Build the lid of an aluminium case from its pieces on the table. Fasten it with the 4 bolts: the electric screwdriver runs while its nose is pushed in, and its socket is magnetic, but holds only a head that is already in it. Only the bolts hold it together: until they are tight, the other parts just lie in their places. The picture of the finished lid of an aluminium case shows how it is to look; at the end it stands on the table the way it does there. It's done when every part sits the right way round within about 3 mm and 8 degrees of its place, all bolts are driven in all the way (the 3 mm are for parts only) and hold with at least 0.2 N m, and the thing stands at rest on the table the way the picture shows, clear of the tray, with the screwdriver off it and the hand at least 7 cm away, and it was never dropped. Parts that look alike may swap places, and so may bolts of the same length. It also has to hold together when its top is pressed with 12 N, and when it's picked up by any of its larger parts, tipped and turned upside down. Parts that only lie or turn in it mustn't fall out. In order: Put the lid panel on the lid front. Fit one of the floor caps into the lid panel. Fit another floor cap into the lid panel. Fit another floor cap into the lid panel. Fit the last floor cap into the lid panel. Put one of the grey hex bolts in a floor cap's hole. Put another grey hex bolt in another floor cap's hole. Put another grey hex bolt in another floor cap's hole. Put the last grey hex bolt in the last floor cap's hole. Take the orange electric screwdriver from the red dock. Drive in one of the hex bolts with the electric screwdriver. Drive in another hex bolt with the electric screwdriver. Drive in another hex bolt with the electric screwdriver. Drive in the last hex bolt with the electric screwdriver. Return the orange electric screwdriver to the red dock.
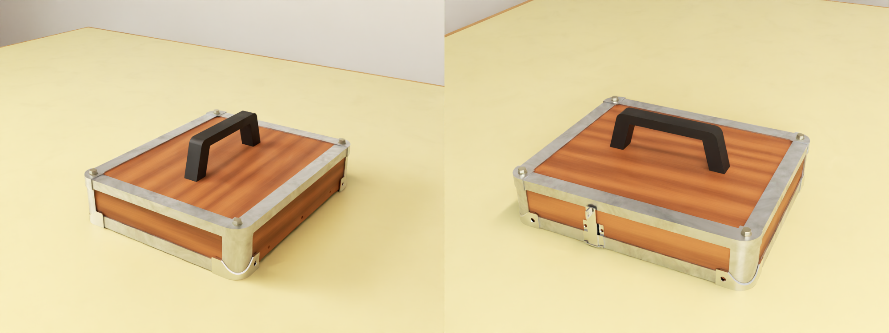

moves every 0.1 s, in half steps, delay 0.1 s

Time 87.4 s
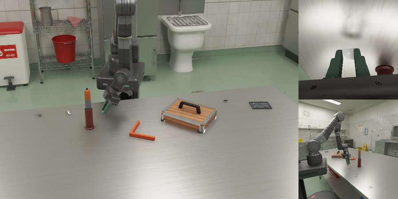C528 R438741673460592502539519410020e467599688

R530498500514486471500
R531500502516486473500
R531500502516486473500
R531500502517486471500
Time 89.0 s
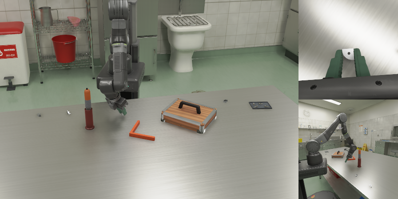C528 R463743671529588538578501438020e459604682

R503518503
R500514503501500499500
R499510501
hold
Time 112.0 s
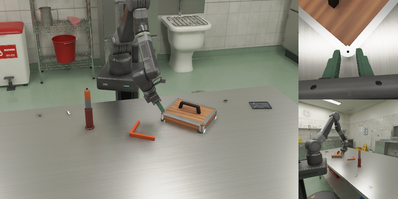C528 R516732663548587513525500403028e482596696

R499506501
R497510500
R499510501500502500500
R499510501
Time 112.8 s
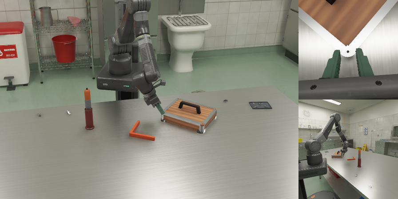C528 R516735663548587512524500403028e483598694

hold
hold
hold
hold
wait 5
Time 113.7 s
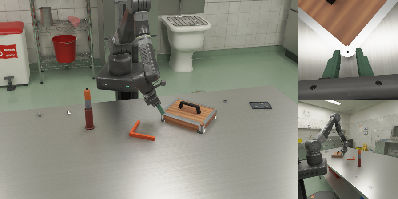C528 R516735663548587513524500403028e483598694

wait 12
R500500503
hold
R501500504
R500500503
R500500503
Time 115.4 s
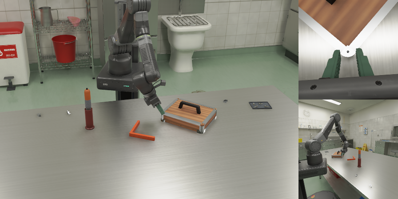C528 R516736663548587512524500403028e484598693

R498500504
hold
hold
hold
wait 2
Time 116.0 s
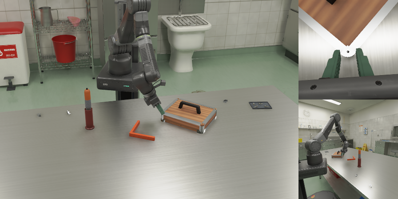C528 R516736663548587512524500403028e483598693

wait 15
R500498503500500500508
hold
hold
hold
hold
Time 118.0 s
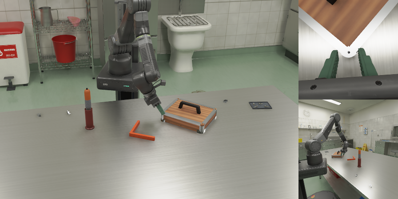C528 R516736663548587512524500403036e484598694

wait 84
R500494503
R498486504
R493476504
R477470504500498497500
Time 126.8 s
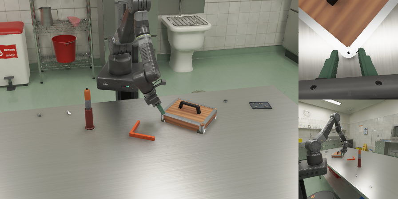C528 R516734664548587512524500403036e483596695

R454470506500496497500
R429476507502494496500
R409480512502494493500
R394486514502494493500
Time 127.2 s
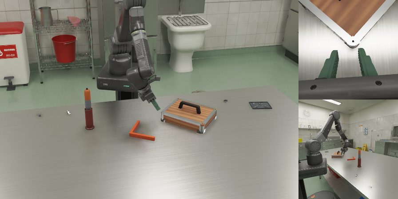C528 R505728665550585514527500404036e473593696

R389488513502492493500
R389490511502492493504
R392496511503492495500
R394500514503492495500
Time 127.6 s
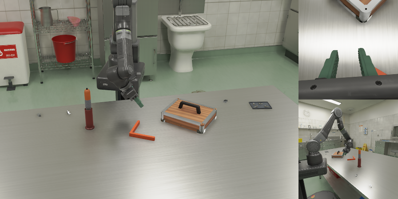C528 R484726667554583517531499405036e461592695

R392502514502492496500
R390500512500492494505
R392500511502492493500
R392500511503492495497
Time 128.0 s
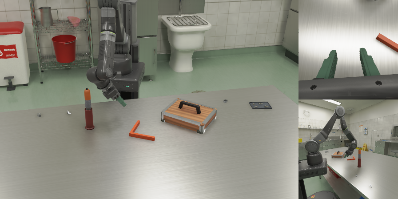C528 R458726670557579522537498407041e441595692

R392498511503492495500
R392498511502492493500
R390500512502492493508
R389504513503492495500
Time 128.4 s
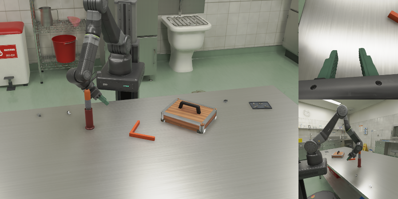C528 R435726672560576526542498409038e425600691

R390508512502492496500
R393514512502492496500
R396520512503492495500
R402526513502492493500
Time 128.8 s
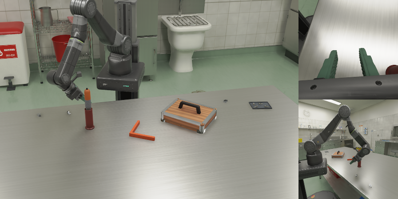C528 R411728675561573531547497412039e410608690

R407530510500492494500
R417532509502494496500
R436532509503494497500
R457530509501496499500
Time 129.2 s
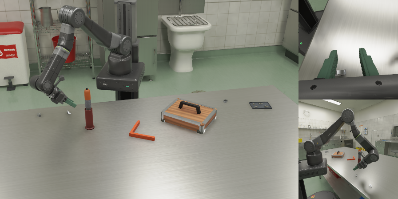C528 R394734677563570534551496414039e400617690

R480520505500498500500
R494510502
R500504503
hold
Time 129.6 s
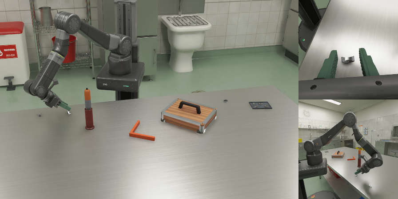C528 R387739678563569536553496415039e395623689

hold
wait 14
R501500501
R503502500
R503508500501500501500
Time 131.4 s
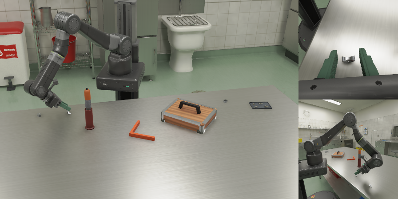C528 R387739678563569536553496415039e395623688

R501514501
R501518501501500504500
R503520503501500504500
R503520503503500503500
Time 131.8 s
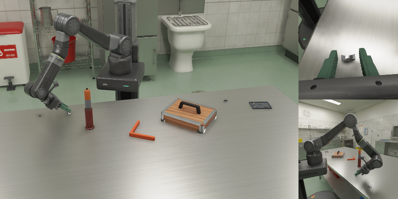C528 R387742678562569537553497415039e395625687

R503520503
R503514500501500501500
R503508500
hold
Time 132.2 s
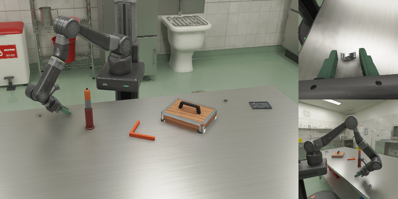C528 R388746678561570538553500415039e394628686

R500500500
R500500500499500501497
hold
hold
